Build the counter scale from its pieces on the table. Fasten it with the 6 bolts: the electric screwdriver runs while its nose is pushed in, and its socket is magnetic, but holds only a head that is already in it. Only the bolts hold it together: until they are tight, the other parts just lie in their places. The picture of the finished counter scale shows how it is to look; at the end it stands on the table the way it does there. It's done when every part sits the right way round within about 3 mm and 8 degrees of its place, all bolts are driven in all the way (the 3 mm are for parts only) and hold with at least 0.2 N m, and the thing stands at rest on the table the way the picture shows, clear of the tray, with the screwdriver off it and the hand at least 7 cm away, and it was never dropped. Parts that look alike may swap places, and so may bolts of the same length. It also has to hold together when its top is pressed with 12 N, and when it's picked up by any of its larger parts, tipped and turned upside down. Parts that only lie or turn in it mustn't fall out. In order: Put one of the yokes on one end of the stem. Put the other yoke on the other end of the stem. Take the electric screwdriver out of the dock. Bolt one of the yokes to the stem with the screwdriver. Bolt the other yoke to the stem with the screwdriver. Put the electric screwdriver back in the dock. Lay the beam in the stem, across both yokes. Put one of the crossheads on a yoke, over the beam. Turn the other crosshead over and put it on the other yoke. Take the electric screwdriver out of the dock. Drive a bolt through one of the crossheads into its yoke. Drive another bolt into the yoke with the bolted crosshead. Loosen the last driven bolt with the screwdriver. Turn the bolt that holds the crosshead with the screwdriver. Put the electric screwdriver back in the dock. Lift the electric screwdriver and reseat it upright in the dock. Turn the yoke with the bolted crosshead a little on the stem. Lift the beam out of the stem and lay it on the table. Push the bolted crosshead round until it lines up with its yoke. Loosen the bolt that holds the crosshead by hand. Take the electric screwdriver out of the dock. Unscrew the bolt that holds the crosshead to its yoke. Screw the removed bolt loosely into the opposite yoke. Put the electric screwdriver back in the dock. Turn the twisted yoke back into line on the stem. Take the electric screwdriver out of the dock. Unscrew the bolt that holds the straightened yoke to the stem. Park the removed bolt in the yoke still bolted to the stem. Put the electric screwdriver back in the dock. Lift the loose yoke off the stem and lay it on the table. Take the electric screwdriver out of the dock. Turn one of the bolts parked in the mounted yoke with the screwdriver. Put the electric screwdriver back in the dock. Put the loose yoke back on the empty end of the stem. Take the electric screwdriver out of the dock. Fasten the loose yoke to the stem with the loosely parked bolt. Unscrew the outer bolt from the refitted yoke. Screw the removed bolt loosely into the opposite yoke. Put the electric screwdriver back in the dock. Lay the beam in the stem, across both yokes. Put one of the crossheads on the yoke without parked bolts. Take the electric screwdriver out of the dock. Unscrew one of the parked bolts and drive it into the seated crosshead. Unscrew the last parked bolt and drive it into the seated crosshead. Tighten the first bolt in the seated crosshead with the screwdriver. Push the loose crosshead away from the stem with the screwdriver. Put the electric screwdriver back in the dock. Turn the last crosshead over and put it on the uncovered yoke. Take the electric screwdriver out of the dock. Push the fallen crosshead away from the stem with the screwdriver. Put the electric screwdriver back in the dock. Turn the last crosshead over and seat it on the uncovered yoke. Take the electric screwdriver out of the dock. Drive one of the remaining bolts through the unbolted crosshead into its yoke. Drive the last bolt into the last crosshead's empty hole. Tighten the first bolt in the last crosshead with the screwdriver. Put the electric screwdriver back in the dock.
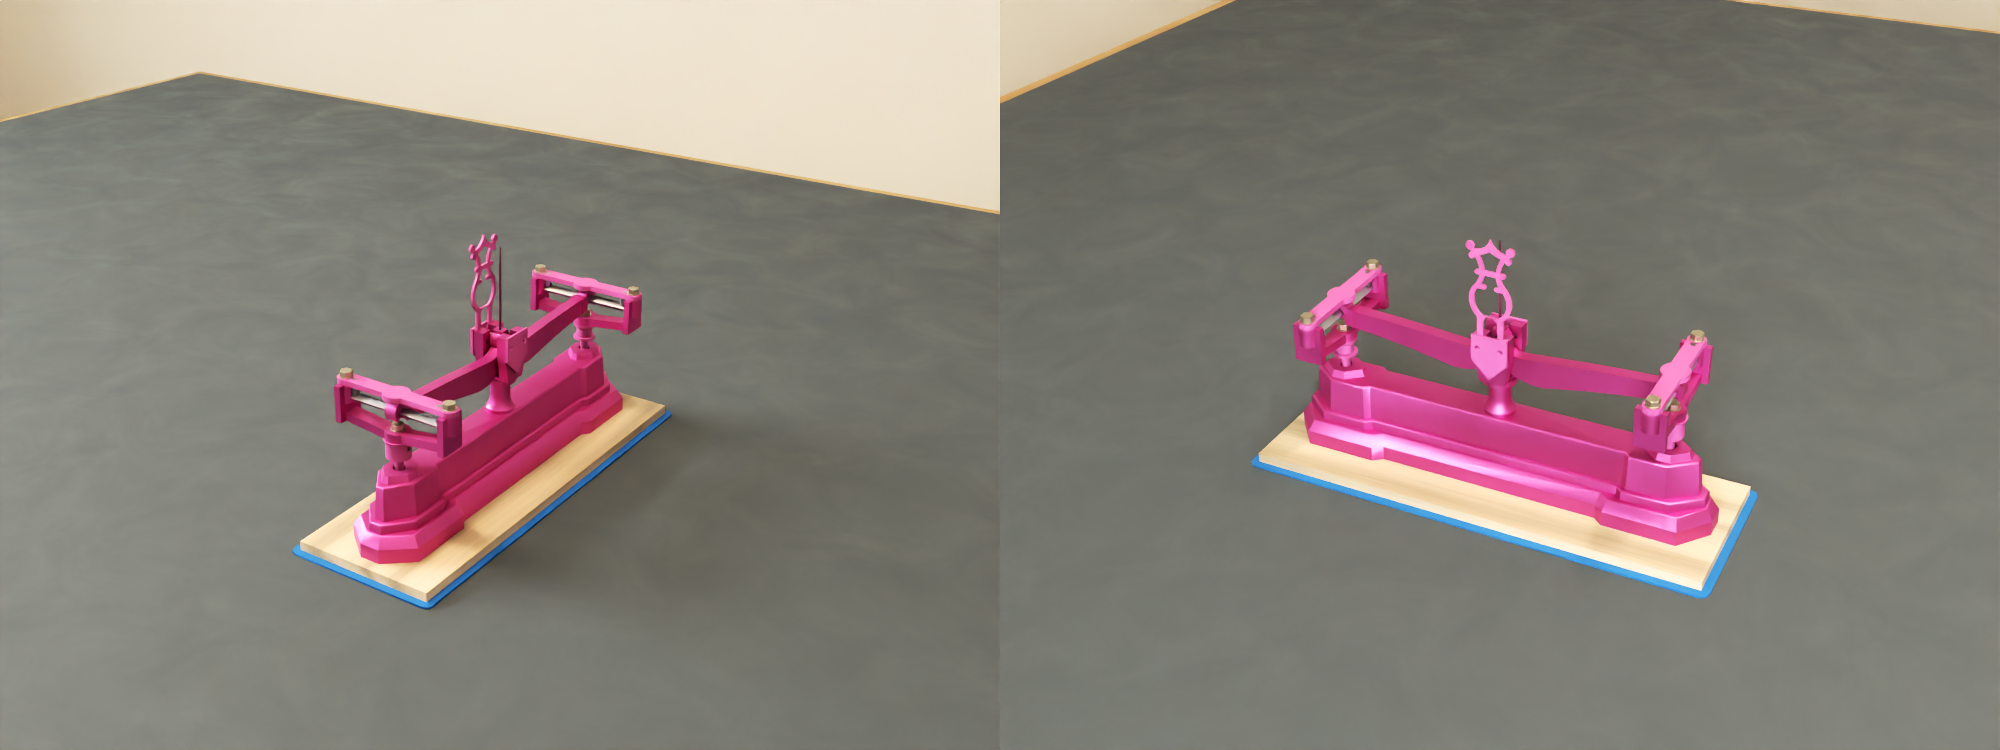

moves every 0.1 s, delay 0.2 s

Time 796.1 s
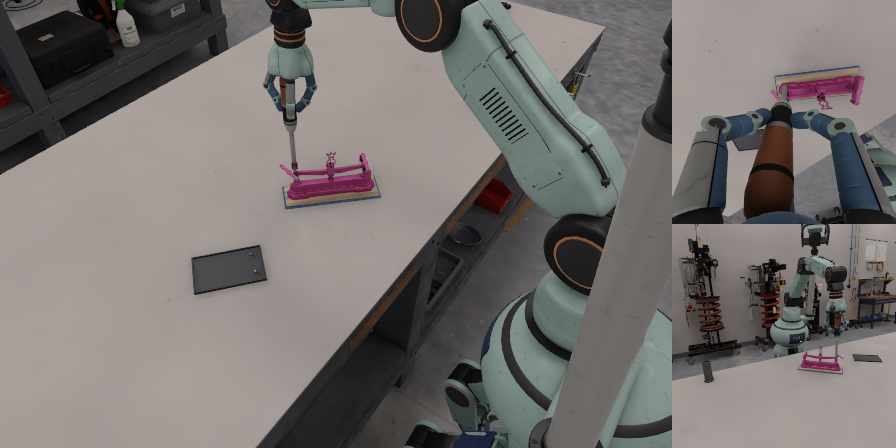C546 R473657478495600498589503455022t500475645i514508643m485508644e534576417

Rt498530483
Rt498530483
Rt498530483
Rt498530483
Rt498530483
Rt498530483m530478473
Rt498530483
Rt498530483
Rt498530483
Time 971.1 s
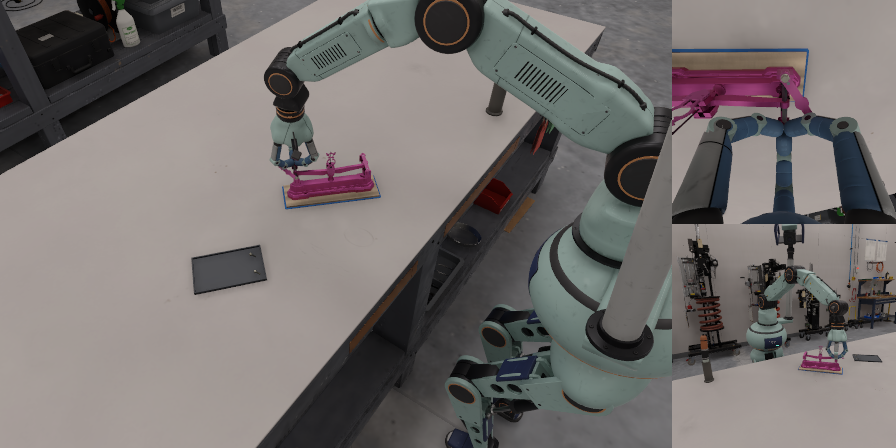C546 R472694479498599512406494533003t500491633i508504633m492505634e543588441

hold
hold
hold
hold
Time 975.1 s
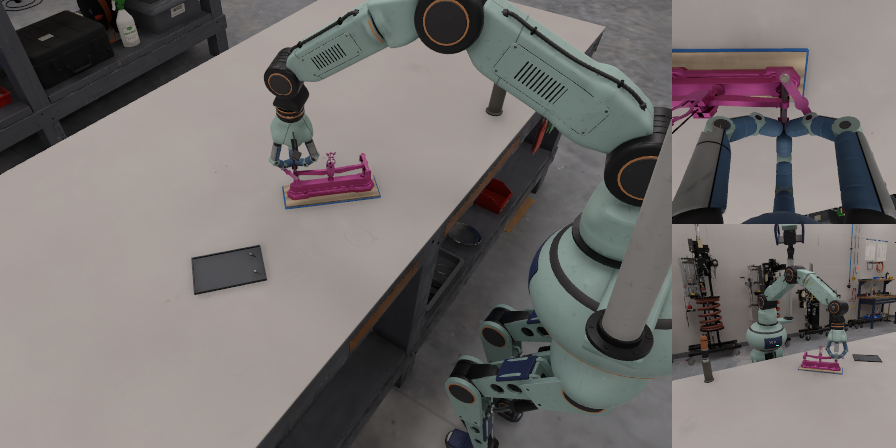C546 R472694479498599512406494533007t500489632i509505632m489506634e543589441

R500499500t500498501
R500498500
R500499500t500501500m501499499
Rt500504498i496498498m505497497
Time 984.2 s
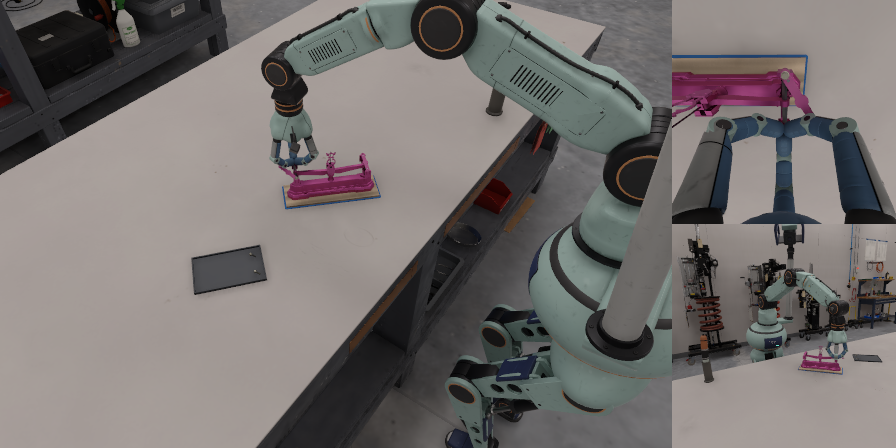C546 R472694479500600502406500534001t500491632i507504632m493504631e543592444

hold
hold
hold
hold
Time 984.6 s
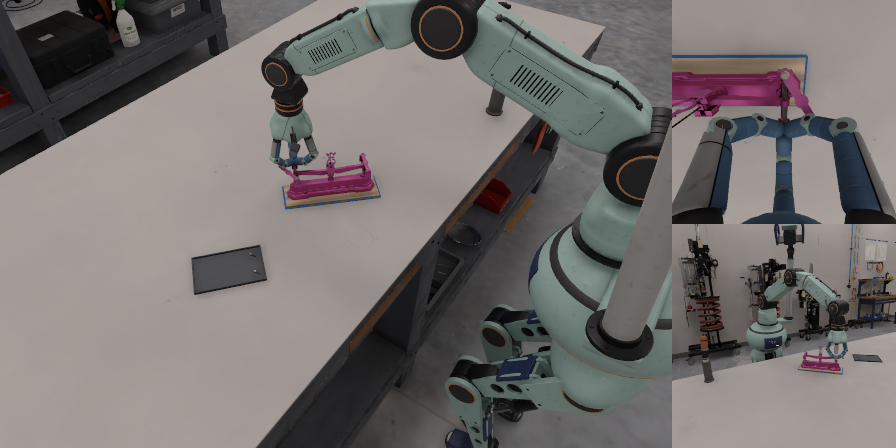C546 R472694479500600502406500534001t500491632i507504632m493504631e543592444

hold
hold
hold
hold
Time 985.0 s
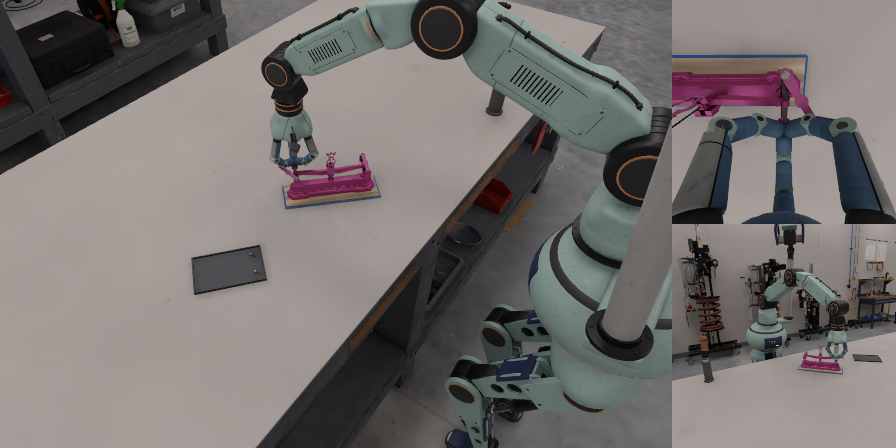C546 R472694479500600502406500534001t500491632i507504632m493504631e543592444

Rt500508495i491494493m510494493
R500503500t500514490i483490485m517490485
R500504500t500518485i478487477m522487477
Rt500516486i479488479m521487479
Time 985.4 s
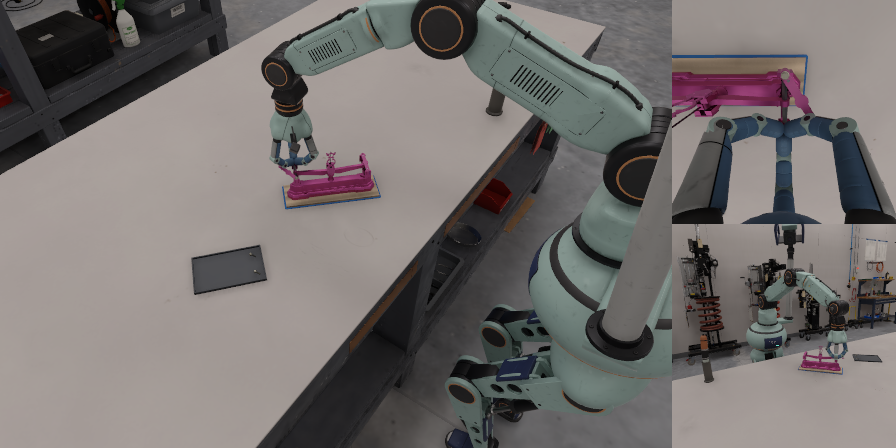C546 R472694479500600502406500534001t500491632i507504632m493504631e543592444

R500504500t500514489i482489484m518489483
Rt500511491i485491487m515490486
Rt500509494i488493491m512492490
R500505500t500506496i491495494m509494493
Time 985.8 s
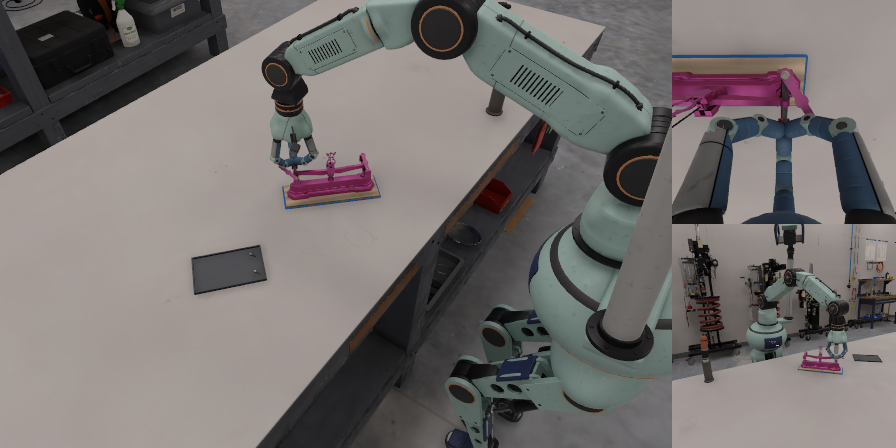C546 R472694479500600502406499534000t500492631i507504632m493504631e543592444

Rt500504498i494497497m506496496
R500504500t500502499i497498498m503497498
hold
hold
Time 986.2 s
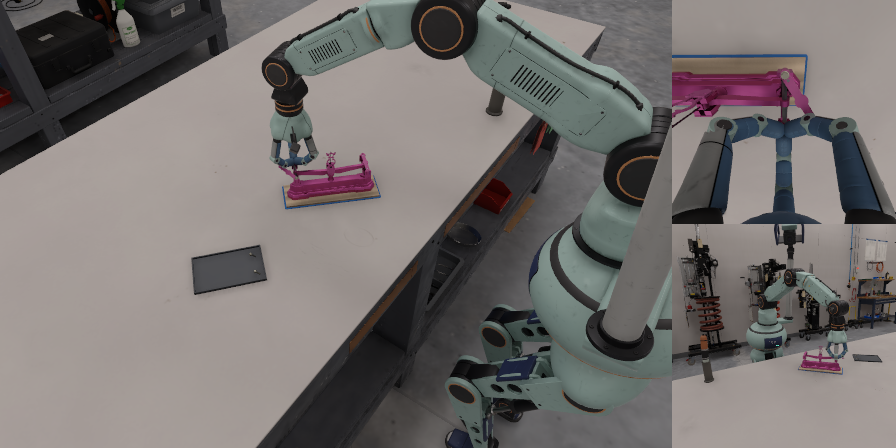C546 R472694479500600502406499534000t500492631i507504632m493504631e543593444

hold
hold
Ri497499498
hold
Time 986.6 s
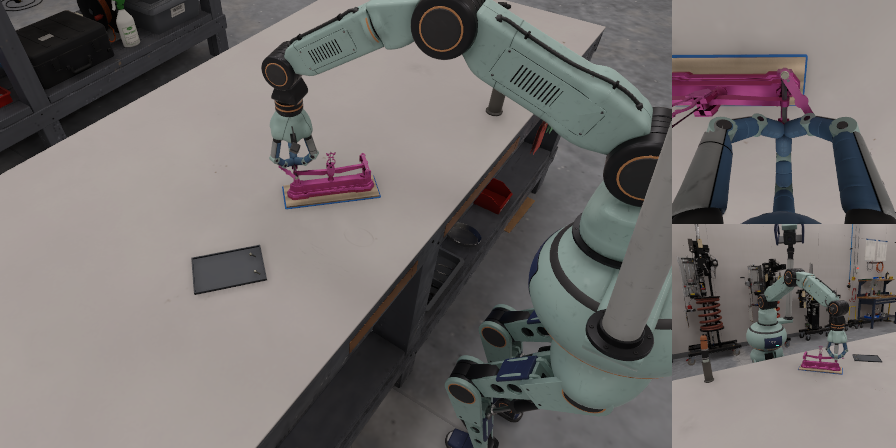C546 R472694479500600502406499534000t500492631i507504632m493504631e543593444

hold
Rm504498498
R500504500500499500500
R500504500500495500500
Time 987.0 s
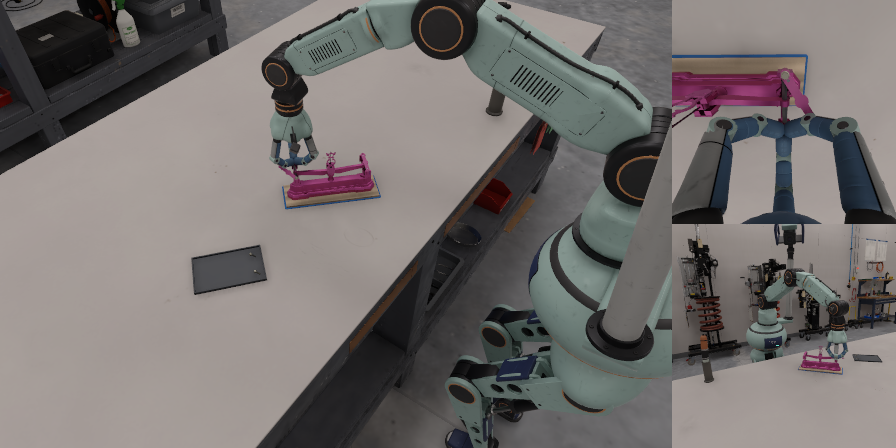C546 R472694479500600502406499534000t500492631i507504632m493504631e543593444

R500504500500491500500
R500504500500489500500
R500505500500489500500
R500504500500489500500
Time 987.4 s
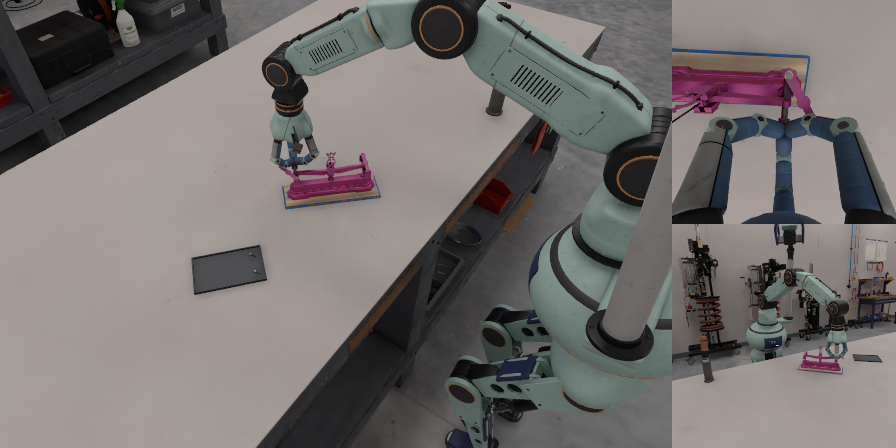C546 R472694479500600502404499527001t500492631i507504632m493504631e543592444

R500504500500489500500
R500504500500492500500i497497498
hold
hold
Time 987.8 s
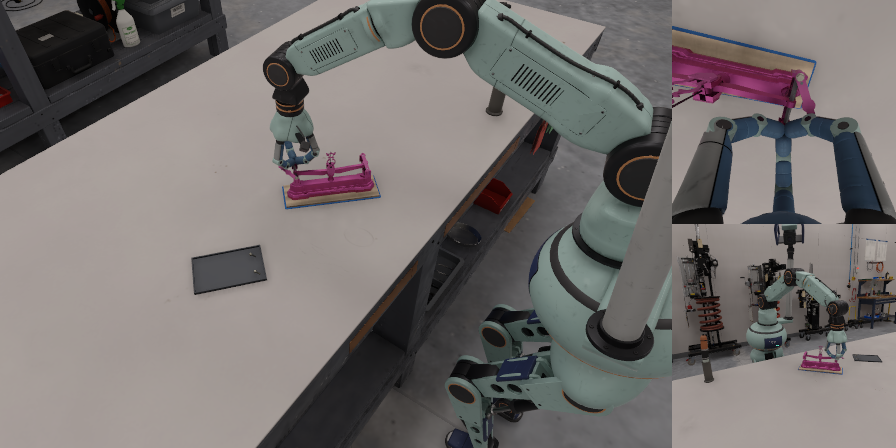C546 R472694479499600502401499511001t500492631i507505632m493504631e543592444

hold
hold
Rm505499498
hold
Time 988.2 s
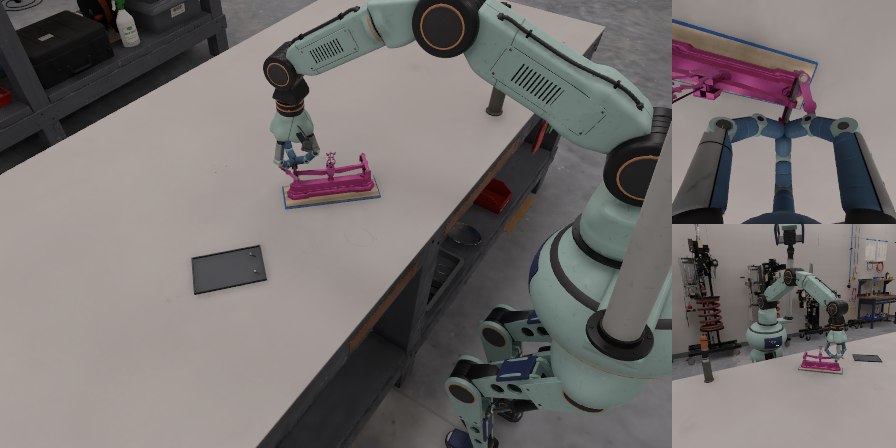C546 R472694479499600502400499508001t500492631i507505632m493503631e543592444

R500504500500499499500
R500505500500495499500
R500505500500491500500
R500505500500489500500
